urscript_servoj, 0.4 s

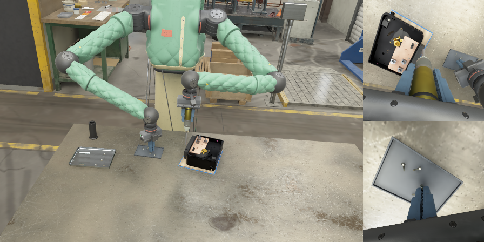R joints 74 34 -109 106 -111 65 -141, 650 -67 28, -1 4 -100, -64 77 4, 2. L joints 62 40 -69 114 71 -100 68, 688 115 253, 0 0 -100, 0 -100 0, 34. Torso joints 797. Base. Camera 2036 103 1041, -86 -1 -51, -5 100 5
servoj([1.2933, 0.5935, -1.9087, 1.8450, -1.9447, 1.1392, -2.4675]) # right
rq_move(251) # right
servoj([1.0850, 0.6922, -1.2122, 1.9886, 1.2315, -1.7448, 1.1943]) # left
rq_move(177) # left
set_torso([0.797])
set_base([0.000, 0.000, 0.0000])

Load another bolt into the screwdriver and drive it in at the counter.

servoj([1.2373, 0.6748, -1.7596, 1.7265, -1.7548, 0.9843, -2.3808]) # right
rq_move(255) # right
servoj([1.0988, 0.5726, -1.2393, 2.0172, 1.2245, -1.7890, 1.3346]) # left
rq_move(252) # left
set_torso([0.799])
set_base([0.000, 0.000, 0.0004])
